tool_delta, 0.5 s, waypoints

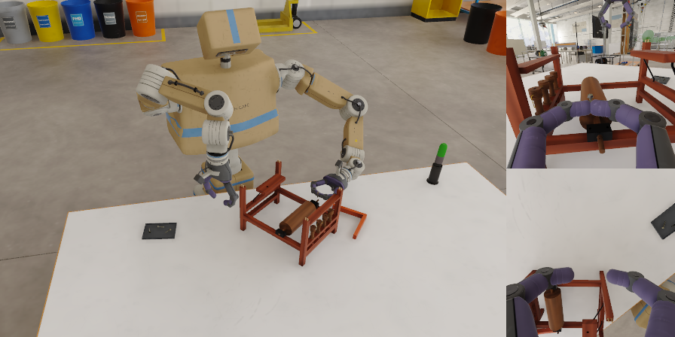R -95 758 937, 0 100 1, -75 -1 66, 35, tips 0 -27 130, 0 25 131. L 230 879 1122, -70 0 -72, -72 0 70, 0, tips 0 6 129, 0 -5 130. Base. Camera 1006, 0 56 83, 100 -1 0

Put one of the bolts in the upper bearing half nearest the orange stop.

R500500500500500500501i500500500 L488499500501499500500t500498499i500504497 B500500500
